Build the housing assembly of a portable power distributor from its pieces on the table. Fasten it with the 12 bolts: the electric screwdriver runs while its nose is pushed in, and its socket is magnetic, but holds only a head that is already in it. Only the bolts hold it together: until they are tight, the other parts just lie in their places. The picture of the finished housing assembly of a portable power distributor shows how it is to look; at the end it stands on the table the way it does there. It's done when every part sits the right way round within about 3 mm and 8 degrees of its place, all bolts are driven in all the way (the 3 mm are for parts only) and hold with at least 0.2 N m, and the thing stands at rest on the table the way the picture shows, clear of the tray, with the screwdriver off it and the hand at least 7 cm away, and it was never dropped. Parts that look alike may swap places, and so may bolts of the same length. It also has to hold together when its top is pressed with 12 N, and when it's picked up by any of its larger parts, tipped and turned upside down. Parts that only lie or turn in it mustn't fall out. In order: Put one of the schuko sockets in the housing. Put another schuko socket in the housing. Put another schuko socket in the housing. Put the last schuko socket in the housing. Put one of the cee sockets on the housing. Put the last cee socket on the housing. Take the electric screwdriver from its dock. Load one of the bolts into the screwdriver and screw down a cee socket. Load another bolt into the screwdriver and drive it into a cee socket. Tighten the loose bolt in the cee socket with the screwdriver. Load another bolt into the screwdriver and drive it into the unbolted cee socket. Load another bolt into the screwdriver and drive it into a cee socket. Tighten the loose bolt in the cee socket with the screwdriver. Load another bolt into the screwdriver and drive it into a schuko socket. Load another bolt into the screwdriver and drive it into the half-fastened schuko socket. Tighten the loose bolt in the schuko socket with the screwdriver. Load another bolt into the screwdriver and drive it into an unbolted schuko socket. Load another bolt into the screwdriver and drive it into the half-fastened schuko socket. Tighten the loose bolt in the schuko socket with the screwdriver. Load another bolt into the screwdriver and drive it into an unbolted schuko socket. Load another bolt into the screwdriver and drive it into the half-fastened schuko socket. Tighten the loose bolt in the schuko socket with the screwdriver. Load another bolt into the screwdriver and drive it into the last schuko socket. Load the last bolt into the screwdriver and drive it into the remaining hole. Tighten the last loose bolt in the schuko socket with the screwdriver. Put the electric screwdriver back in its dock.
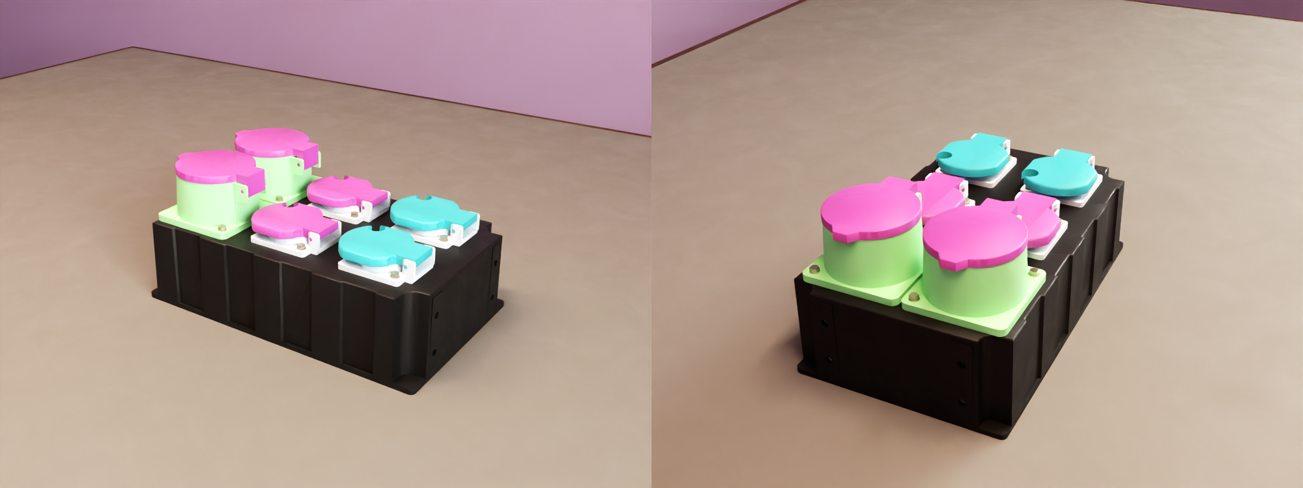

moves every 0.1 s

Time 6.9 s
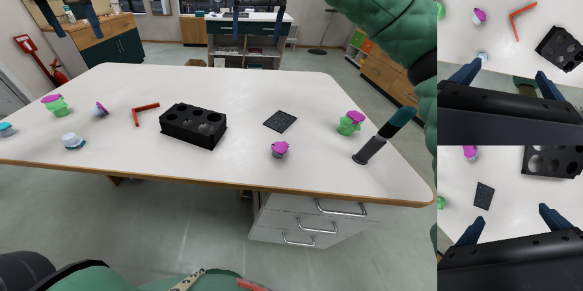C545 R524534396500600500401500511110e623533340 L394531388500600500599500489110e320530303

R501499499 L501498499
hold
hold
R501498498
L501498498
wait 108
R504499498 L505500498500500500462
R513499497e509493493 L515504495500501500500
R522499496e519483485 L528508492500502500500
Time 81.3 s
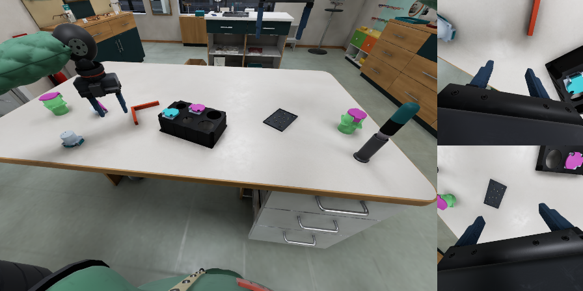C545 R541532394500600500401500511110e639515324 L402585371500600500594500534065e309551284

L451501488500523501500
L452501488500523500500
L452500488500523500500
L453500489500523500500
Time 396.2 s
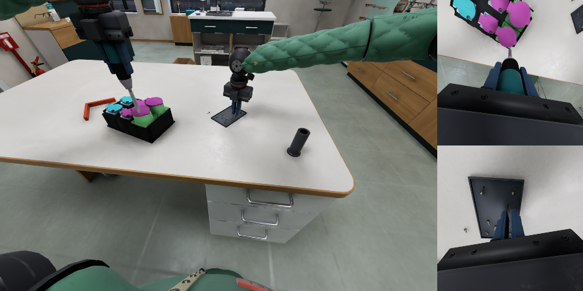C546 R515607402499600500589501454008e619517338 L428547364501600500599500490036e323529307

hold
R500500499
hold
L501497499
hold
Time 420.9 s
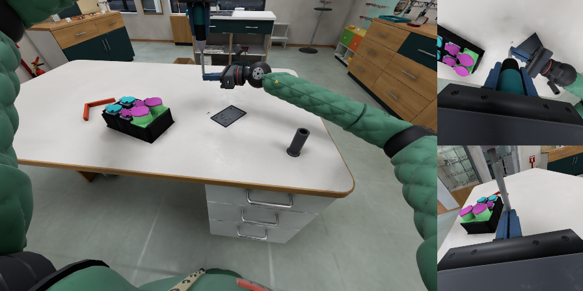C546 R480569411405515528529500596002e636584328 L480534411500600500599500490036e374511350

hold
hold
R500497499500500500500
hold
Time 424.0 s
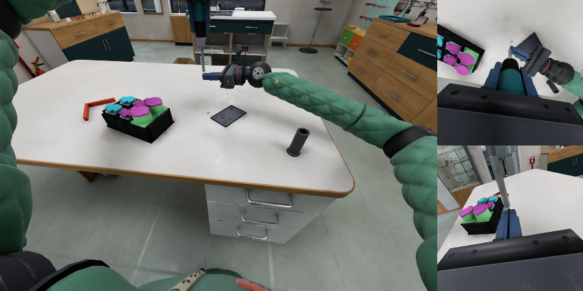C546 R480569411405514528529500596002e636584328 L481532411501600500599500490036e375509350

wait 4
R502498497
R508498493497500499500
R514499487493501497500
R515501477487502494500e519466493
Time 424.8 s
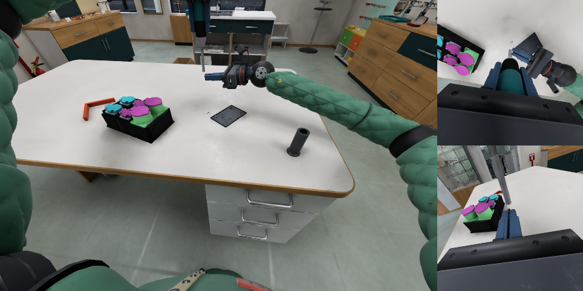C546 R483569409406517528529504596002e640581326 L481532411500600500599500490036e375509350

R513505470481504491500
R509507464476506489500
R505510461475507488500
R504511459474509488500
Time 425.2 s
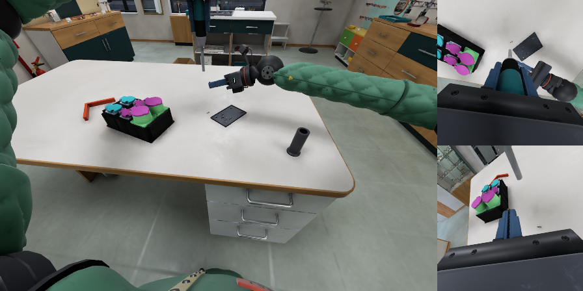C546 R487572397410535527537525589002e648556322 L480531411500600500599500490036e374509350

R504512460474511488500
R507513464475512487500 L500497499
R511517469476513487500
R516523477477514487500
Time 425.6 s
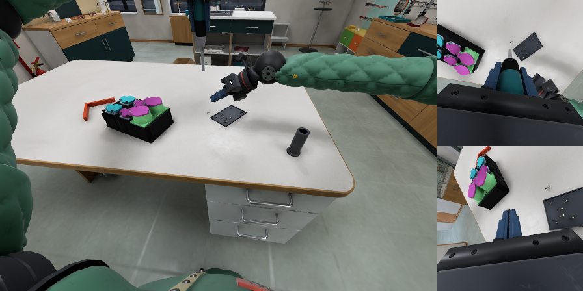C546 R490579380425562523559548565002e649539321 L480531411500600500599500490036e375509350

R521527484478516486500
R524528492479517486500
R524527500481517486500
R522524510482519485500
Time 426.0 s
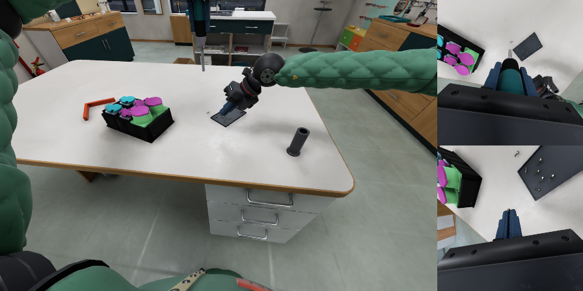C546 R499589376441579518579550536002e647533321 L480531411500600500599500490036e375509350

R519518519483520485500e477483516
R516513527485520485500
R514509531487521484500
R515508534488522484500
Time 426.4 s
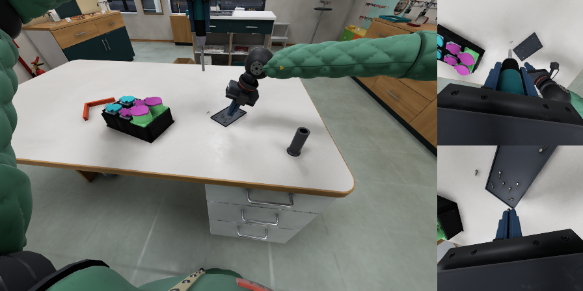C546 R507597385464593511593536500002e637524327 L480531411500600500599500490036e375509350

R515507534489522484500
R514510529491521484500
R511512523493519485500e463490521
R507515514496514488500
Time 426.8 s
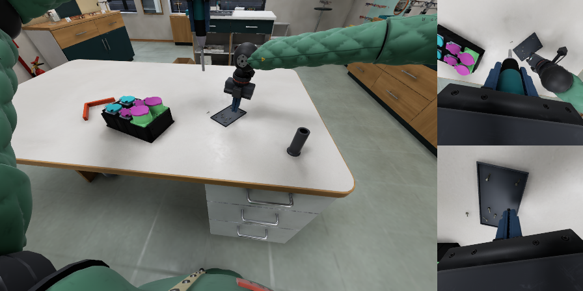C546 R513603400491600502592509462002e624518335 L480531411500600500599500490036e375509350

R504515506498510492500
R502513501499506496500
R501506499
R501502499
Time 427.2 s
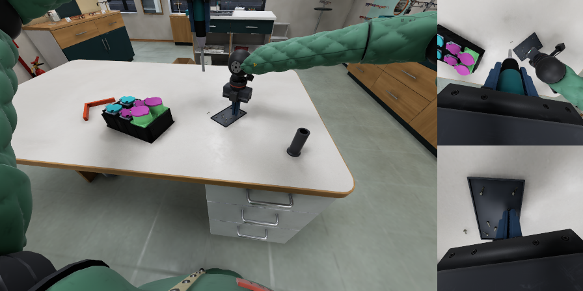C546 R514609401499600500588501453002e619518338 L481531411501600500599500490036e375509350

R501500499500500500500
R500499499
hold
hold
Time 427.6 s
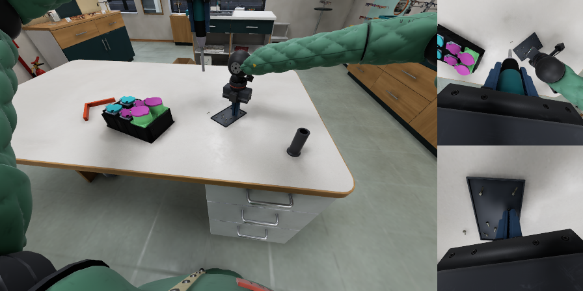C546 R514609402499600500588501453002e619518338 L480531411501600500599500490036e375509350

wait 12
R501499499
R501501499
R501503499
R500503499
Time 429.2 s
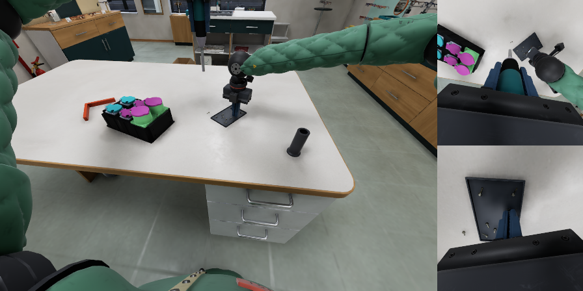C546 R514610402499600500588501453002e619519338 L480531411501600500599500490036e375509350

R500502499500500500515
R501500498500500500507
hold
R501498499500500500494
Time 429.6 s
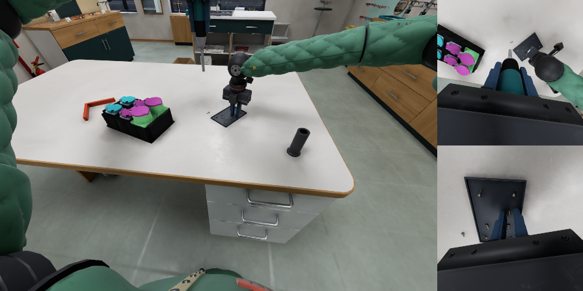C546 R514611401499600500588501453016e619519338 L480531411501600500599500490036e375509349

hold
hold
R501497499
R501494499
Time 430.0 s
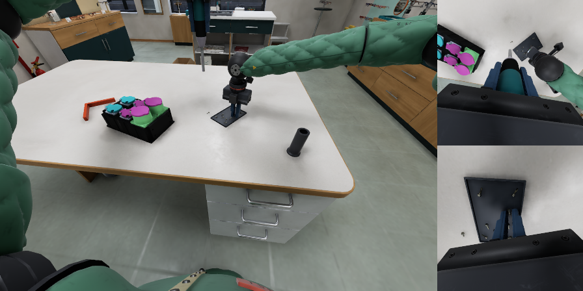C546 R514611402499600500588500453010e619519338 L480531411500600500599500490036e375509350

R501492499
hold
R500497499501500500503
hold
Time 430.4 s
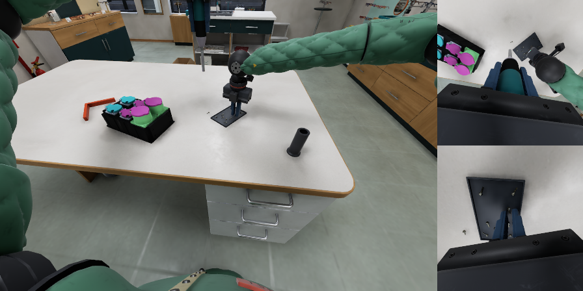C546 R514609402499600500588501453013e619519338 L480531411501600500599500490036e375509350

R501499499500500500496
hold
hold
hold
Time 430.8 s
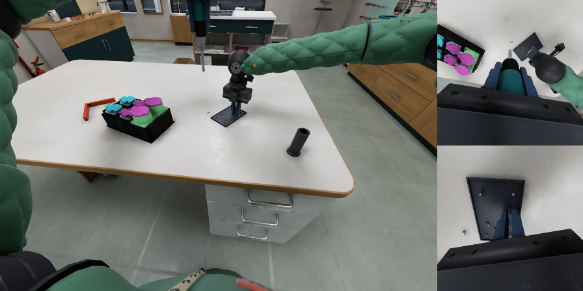C546 R514609402499600500588501453009e619519338 L480531411500600500599500490036e375509350

hold
R500498499
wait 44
R495499500500501500503 L496497499
R483499502500504500500 L487497501
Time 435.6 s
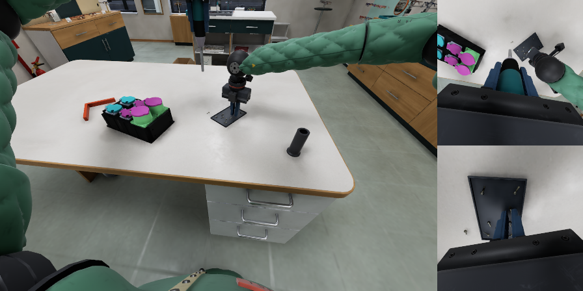C546 R513609402499600500588501453009e618519338 L480531411500600500599500490036e374509349

R469500505500510500500 L476497502
R458500507500517500500e458503520 L467497503
R453500508500522500500 L461498504
R455500508500523500500 L460497504e480505489
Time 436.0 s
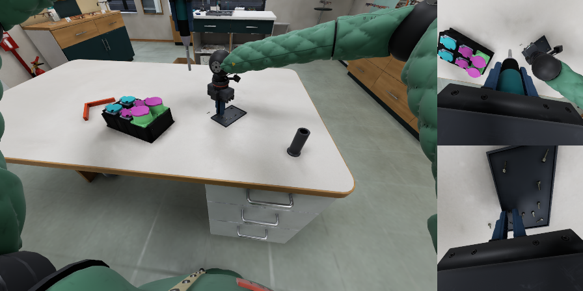C546 R497610405500600500575500434012e603517345 L467531413501600500599499490036e366512345

R461499507500520500500 L463497503e481494485
R468498505501515500500 L467496502e483492485
R477500504501510500500 L472497502
R487499502500505500500 L478497502
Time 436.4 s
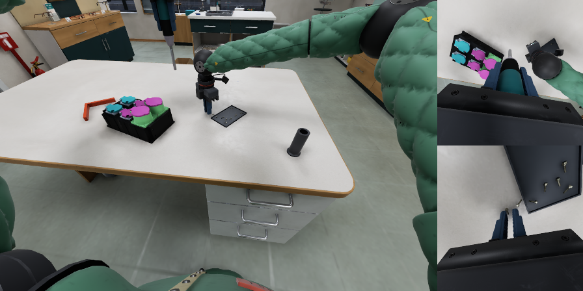C546 R483610408500600500557500418012e590517349 L451531415501600500599499489036e357510338

R495498501 L484498501
R499498499 L490497500
R500498499 L495497499
hold
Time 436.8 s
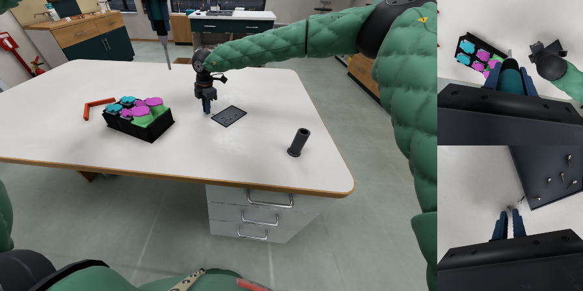C546 R482610408500600500557500418012e588517349 L447532415501600500599500490036e354511336

hold
L501497499
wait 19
R502500499
R502502499
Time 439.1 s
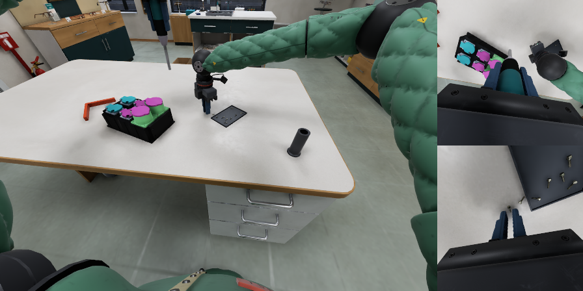C546 R482611408500600500557500418012e588518350 L447532415500600500599500490036e354511336

R502503498
R501502498
R501502499
R500502499
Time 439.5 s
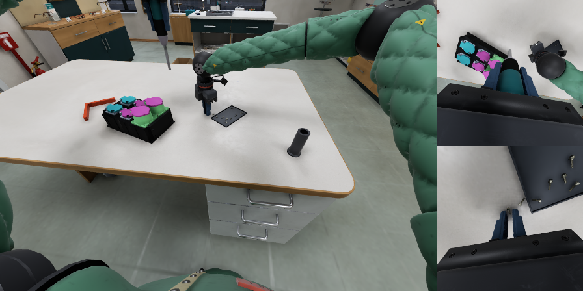C546 R482612408500600500557500418011e588518350 L446532415500600500599500490036e354511336

R500502499
R501498499
hold
hold
R500499499
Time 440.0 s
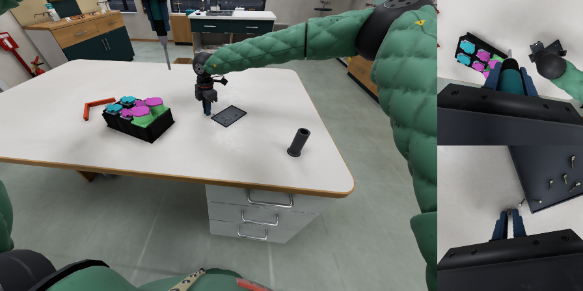C546 R482612408500600500557500418011e588519350 L446532416500600500599500490036e354511336

hold
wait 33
R501499498500500500496
hold
hold
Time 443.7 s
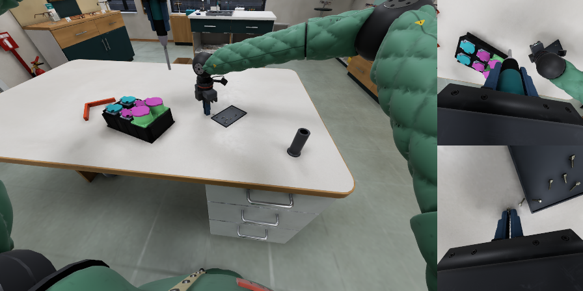C546 R482612408500600500557500418005e588519350 L446532415500600500599500490036e354511336

R500499499500500500497
hold
hold
R501497499501500501500 L504497498
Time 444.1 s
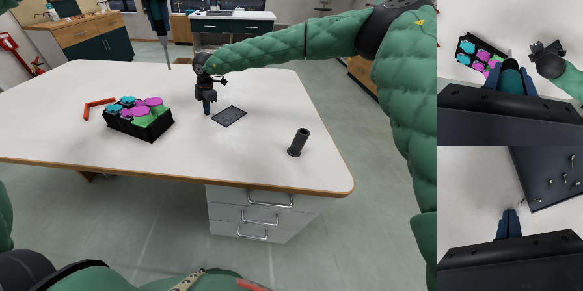C546 R482612408500600500557500418002e588519350 L446531415500600500599500490036e354511336

R500490497501497502500 L514496497
R499482493502493504504 L525494496
R499480487503489507500 L536493494
R499482482504485509500 L541493493e527494517
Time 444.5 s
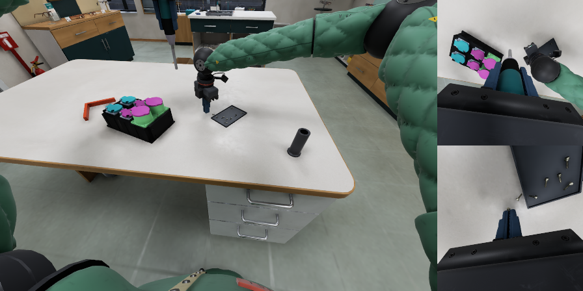C546 R482607405494600502564505424002e594517348 L456531414500600500599500490036e360510340

R498487477505482511500 L544493493
R496490474507480512500 L543493494
R496492473508480512500 L539495494e529496516
R496492473508480511500 L532496495
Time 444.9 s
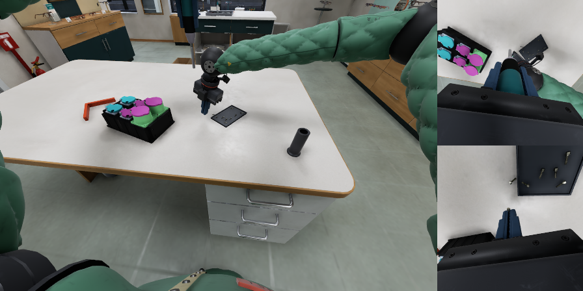C546 R479603395477597508581524446002e606520344 L473529412500600500599500490036e370506346

R497491473509480511500 L523498495
R497490472511480511500 L516501496
R498490474511482510500e525515491 L508502497
R498488478512482510500 L504502498
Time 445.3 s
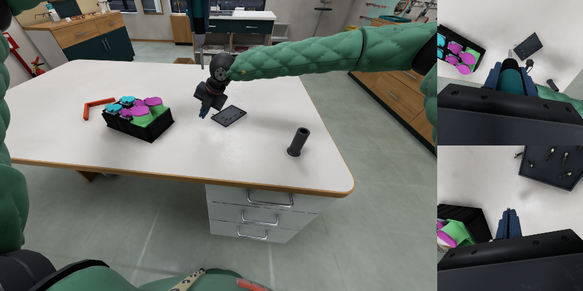C546 R478599384460591513587542475002e618524340 L480530411500600500599500490036e375505348

R501484483513482510500
R504480487514482510500 L501498499
R506475493515483510500
R507473497515483509500e525514487
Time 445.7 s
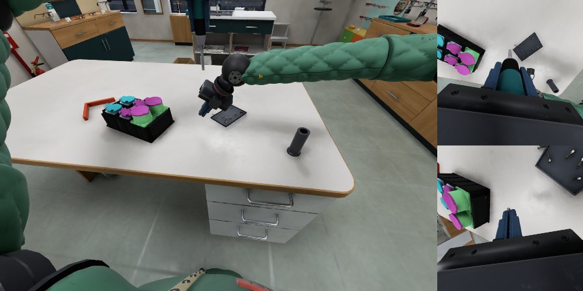C546 R479591379443580518582556509002e630529334 L480530411501600500599500490036e375505348

R508472499516484509500
R508473501517485509500
R507476505518486509500
R506480511518487508500
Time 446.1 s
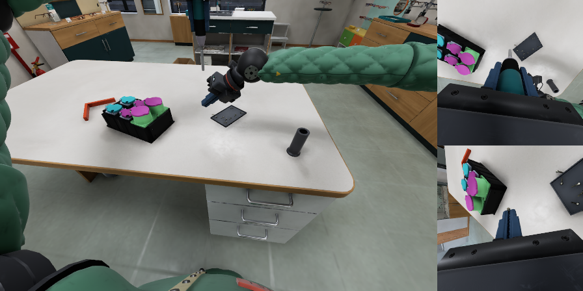C546 R482581380429567522569559541002e640535328 L480530411500600500599500490036e374506348

R505485518519487508500
R504488523520487508500
R505490525520489508500e507533498
R505489525521490508500 Le505501504
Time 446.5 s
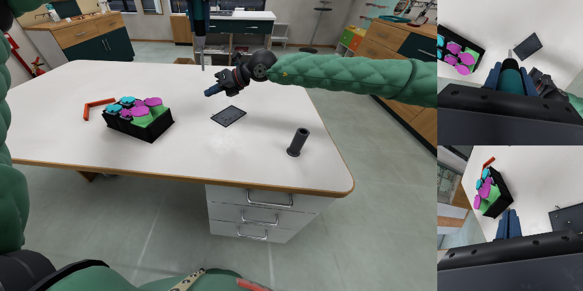C546 R484577390418552525553550568002e644547325 L480532411500600500599500490036e374506348

R505489525522491508500
R505491526522491508500
R505488526522492507500
R503490524523493507500
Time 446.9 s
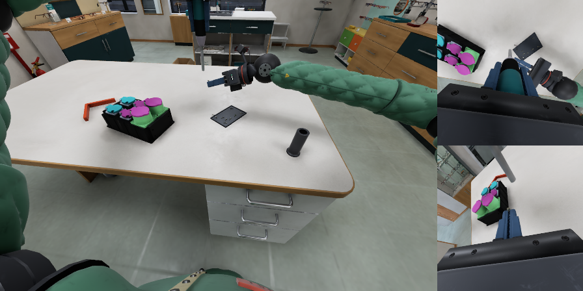C546 R485572400411537527539533586002e645562325 L480531411500600500599500490036e374505348

R498492521522495507500
R493494518521496507500
R488496513517497506500
R486498508512498504500
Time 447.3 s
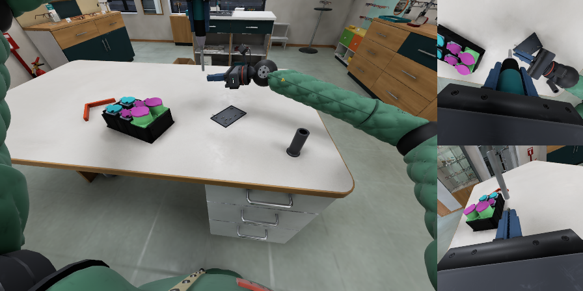C546 R484569409406518528530506595002e640580326 L480531411500600500599500490036e374505348

R487498503507499502500
R491499500
hold
R499498499
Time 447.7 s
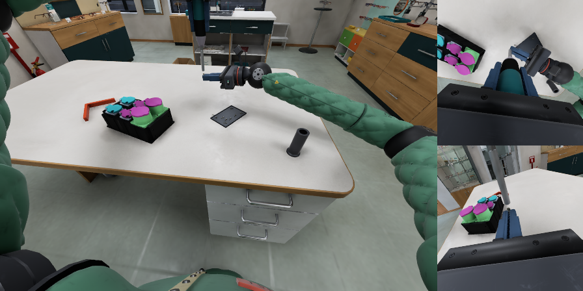C546 R480569411405514529529500596002e636584328 L480531411500600500599500490036e374505348

hold
hold
hold
hold
R500498498
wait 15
L500499498
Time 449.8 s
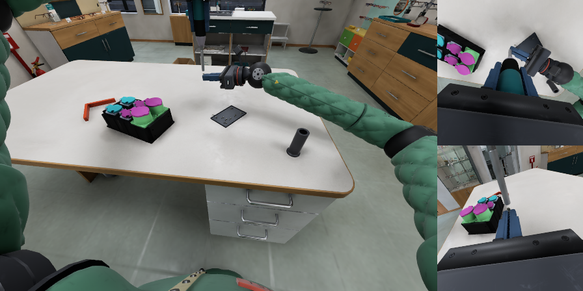C546 R480569411405514529529500596002e636584328 L480531411500600500599500490036e374505348

L500501498
L501502498
L501501498
L501500498
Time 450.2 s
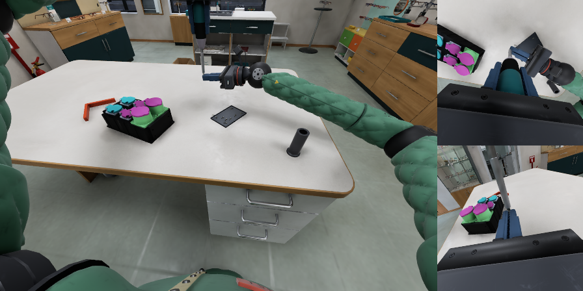C546 R480569411405515529529500596002e636584328 L480533411500600500599500490036e374506348

L500500499
L500501499
L500502499
L501503499
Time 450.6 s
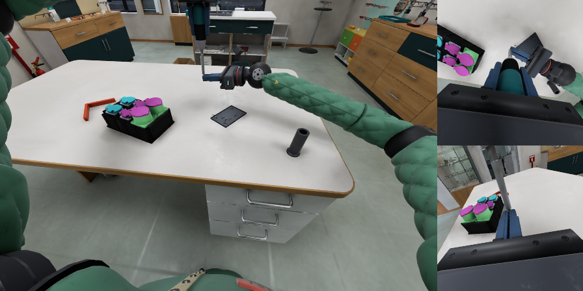C546 R480570411405515528529500596002e636584328 L480534411501600500599500490036e374507348

R500496499501500501500 L501503498
L501503498
hold
hold
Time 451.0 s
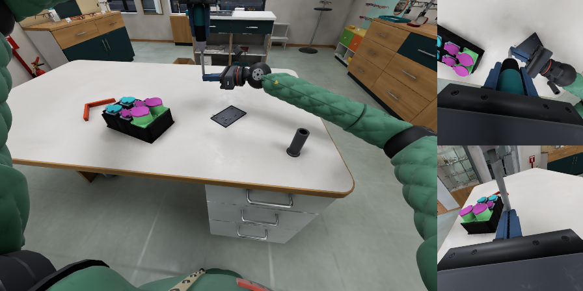C546 R480570411405515529529500596002e636584328 L480535411501600500599499490036e373507348

L500501499
R500497498 L501500499
L500498499
hold
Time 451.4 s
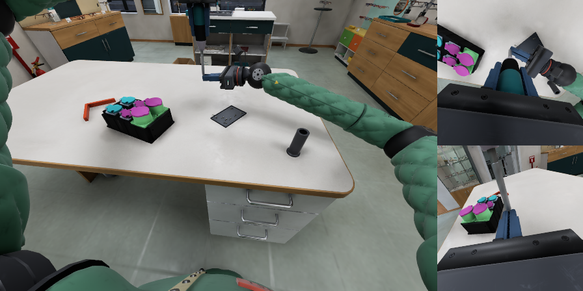C546 R480570411405514529529500596002e636584328 L480534411500600500599500490036e374507348

hold
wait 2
L501499498
hold
hold
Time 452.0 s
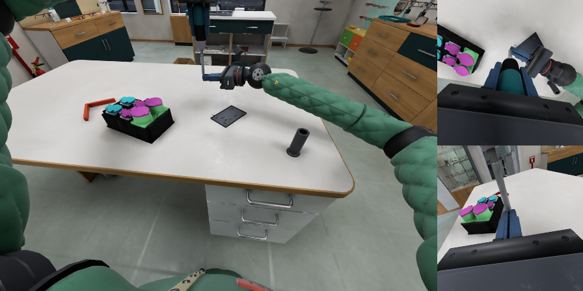C546 R480570411405514529529500596002e636584328 L480534411500600500599500490036e373507348

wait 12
R500497499500500500509
hold
hold
R500497498500500501509
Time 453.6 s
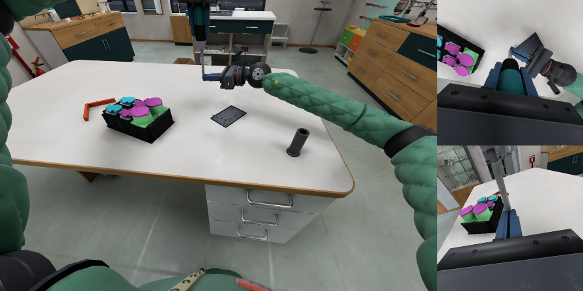C546 R480570411405515528529500596003e636584328 L480534411500600501599500490036e373507348

Re496507501
hold
hold
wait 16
R500497499501500500504
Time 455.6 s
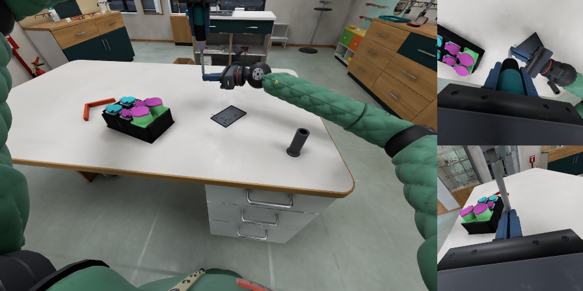C546 R480570411405515528529500596003e636583328 L480534411500600500599500490036e374507348

hold
L501498499
R500497498500500501500 L501495499
L501493499
